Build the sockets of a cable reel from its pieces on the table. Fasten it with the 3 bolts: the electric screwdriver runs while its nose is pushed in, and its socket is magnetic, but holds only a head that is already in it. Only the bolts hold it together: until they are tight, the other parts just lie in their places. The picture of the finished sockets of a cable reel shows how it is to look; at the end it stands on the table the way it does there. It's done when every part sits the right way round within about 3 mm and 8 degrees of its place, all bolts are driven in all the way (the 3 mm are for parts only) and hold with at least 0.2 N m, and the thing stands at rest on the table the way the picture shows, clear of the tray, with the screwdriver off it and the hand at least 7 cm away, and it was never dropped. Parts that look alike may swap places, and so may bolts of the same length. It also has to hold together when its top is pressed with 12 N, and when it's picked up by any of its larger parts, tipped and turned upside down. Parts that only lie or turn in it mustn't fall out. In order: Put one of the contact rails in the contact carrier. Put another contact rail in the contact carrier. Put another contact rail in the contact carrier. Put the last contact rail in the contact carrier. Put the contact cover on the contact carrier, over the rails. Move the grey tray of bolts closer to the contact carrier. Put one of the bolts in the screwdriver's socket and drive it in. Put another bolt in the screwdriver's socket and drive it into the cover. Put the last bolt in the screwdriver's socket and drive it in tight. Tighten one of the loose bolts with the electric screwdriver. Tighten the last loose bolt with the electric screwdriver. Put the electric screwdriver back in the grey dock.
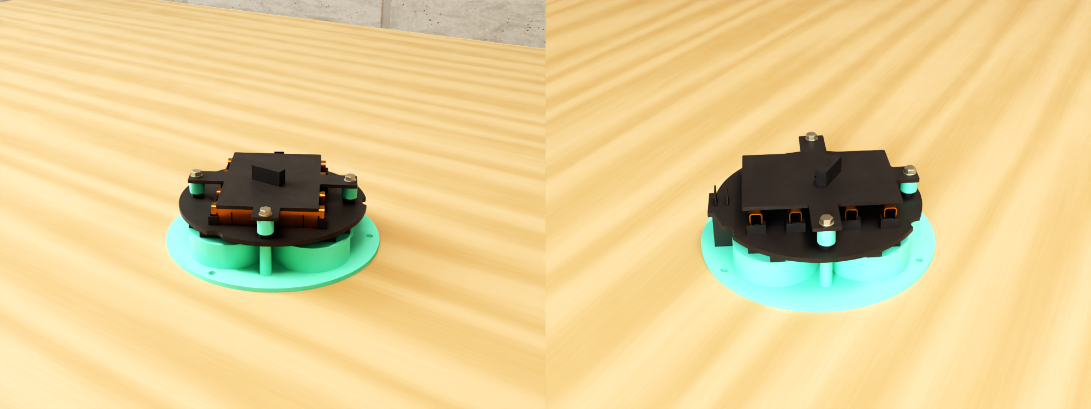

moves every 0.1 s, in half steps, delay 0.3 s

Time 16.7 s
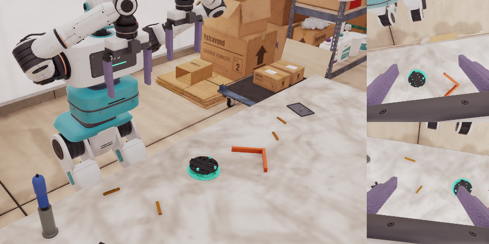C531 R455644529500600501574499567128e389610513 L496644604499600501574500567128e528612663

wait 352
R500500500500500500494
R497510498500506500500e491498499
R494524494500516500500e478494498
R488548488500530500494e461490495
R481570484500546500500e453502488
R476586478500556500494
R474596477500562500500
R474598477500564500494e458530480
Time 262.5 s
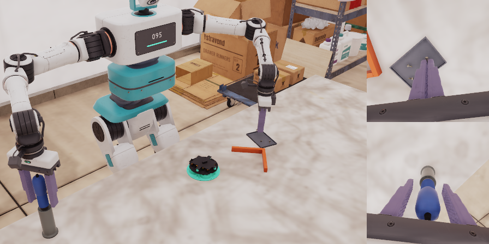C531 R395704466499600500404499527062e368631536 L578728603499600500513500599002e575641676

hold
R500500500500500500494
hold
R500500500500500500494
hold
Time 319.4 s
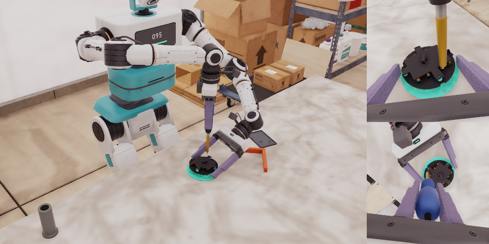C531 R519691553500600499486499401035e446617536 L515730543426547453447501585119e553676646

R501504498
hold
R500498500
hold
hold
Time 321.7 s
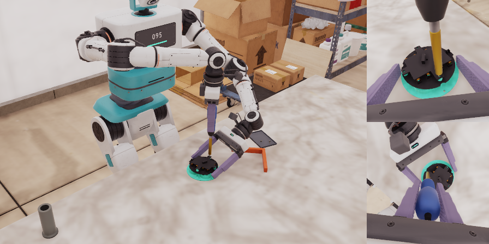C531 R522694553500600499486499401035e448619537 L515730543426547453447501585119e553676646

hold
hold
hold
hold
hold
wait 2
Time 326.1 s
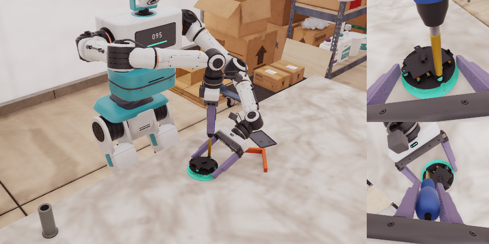C531 R521695553500600499486499401035e448620536 L515730543425547453447501585119e553676646

R499502502
hold
hold
hold
hold
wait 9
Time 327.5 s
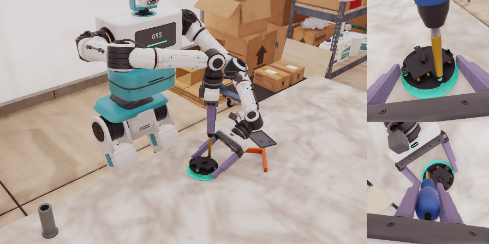C531 R521695553500600499486499401035e448620536 L515730543426547453447501585119e553676646

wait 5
L500500500500500500494
hold
L498498499
L498498499500500500504
L500500500
hold
L500500500500500500494
L500500500
hold
L500500500500500500494
hold
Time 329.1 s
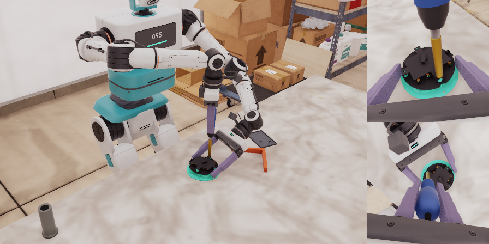C531 R521695553500600499486499401035e448620536 L515730543426547453447501585113e553676646

L500500500500500500494
L498502499
L498504499
L498506499
L498508499
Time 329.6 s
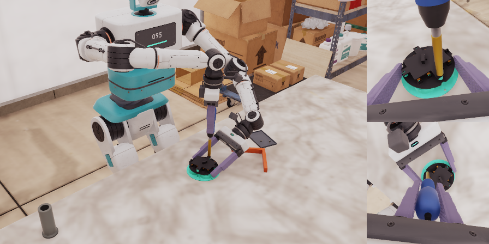C531 R521695553500600499486499401035e448620536 L515730543425547453448501585108e553676646

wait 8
R501504498
R502508501
R503510499
R503512499
hold
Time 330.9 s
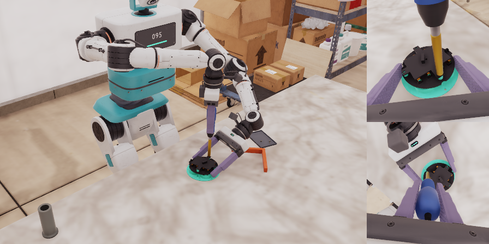C531 R521695553500600499486499401035e448620537 L515730543425547453448502585108e553676646

hold
hold
R500510500
hold
hold
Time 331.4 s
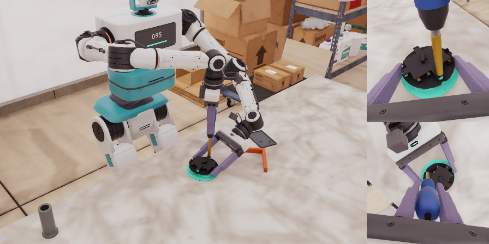C531 R521696553499600499486499401035e449620537 L515730543425547453448502585108e553676646

R503508499 L498508499
hold
hold
hold
hold
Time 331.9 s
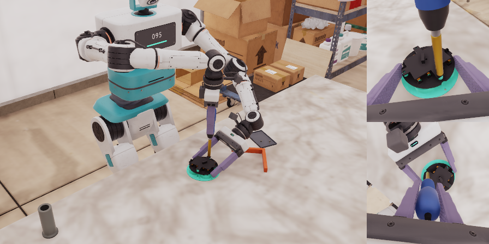C531 R521696553499600499486499401035e449620537 L515730543425547453448502585108e553676646

hold
hold
hold
hold
hold
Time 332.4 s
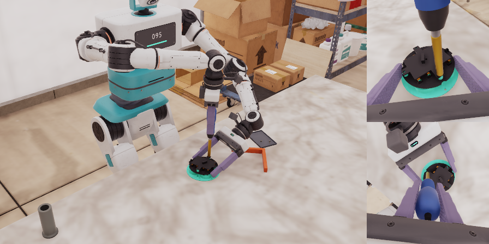C531 R521696553499600499486499401035e449620537 L515730543425547453448502585108e553677646

R501504498
R501498498
R501498498
R501500498
hold
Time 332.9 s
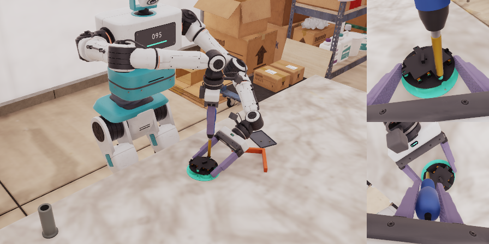C531 R521696553499600499486499401035e449620537 L515730543425547453448502585108e553677646

R503498499
hold
hold
hold
hold
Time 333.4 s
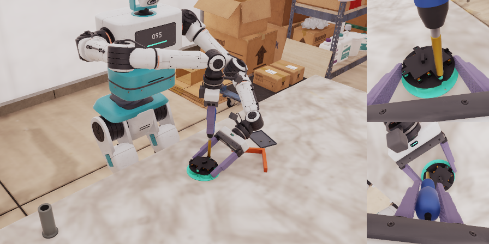C531 R521696553499600499486499401035e448620537 L515730543425547453448502585108e553677646

hold
hold
hold
hold
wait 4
L497508501504498500490
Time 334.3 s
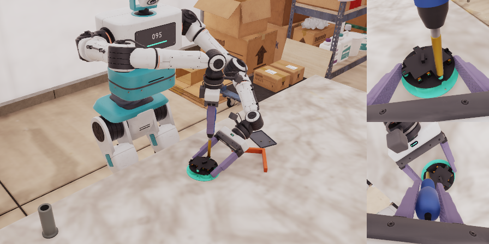C531 R521696553499600499486499401035e449620537 L515730543425546453448502585107e553677646

hold
R501494498
R501490498
R503488499
R502484501
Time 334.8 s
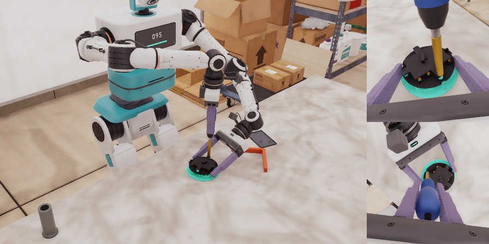C531 R521696553499600499486499401035e449620537 L515730543425547452447502585107e553677646

R499480502
R500482500 L499506502
R500490500 L500504500503500499514
L500500500503500499513
L499498502
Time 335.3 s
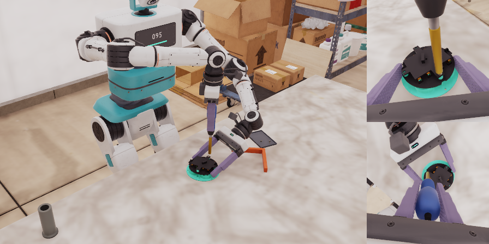C531 R521693553500600499486499401035e448618537 L515730542426547452447502585107e553677646

hold
hold
hold
hold
hold
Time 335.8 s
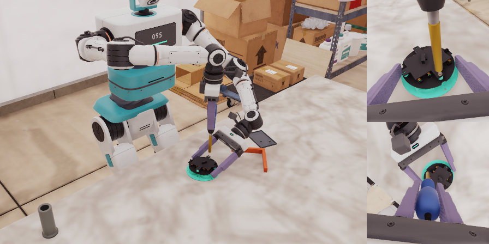C531 R521691553500600499486499401035e448618537 L515730543426547452447502585113e554676647

hold
hold
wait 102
R501486491 L500500500500500500505
R501464475 L500498500
R500448465
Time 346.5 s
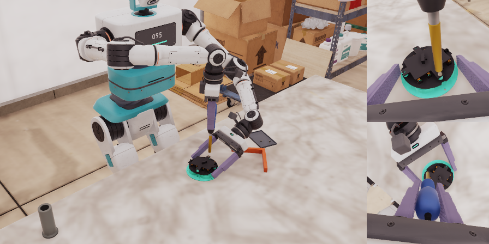C531 R521691553500600499486499401035e448618537 L515730543426547453447501585120e554676647

R500446465499500502500
R499460474 L502496501500500500497
R500482488 L507492504
L514484508
L521474512
